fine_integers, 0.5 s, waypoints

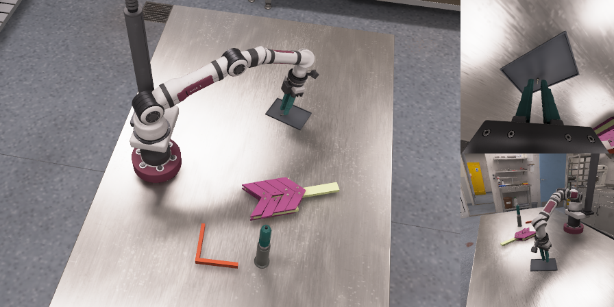R 405 310 31, -17 -12 -98, 58 -81 0, 15. Camera 445 -1022 1514, -11 59 -80, 98 19 1
40478,31024,3138,29164,9387,-3064,1501

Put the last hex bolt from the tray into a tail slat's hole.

40635,30833,1628,29164,9384,-3066,1501
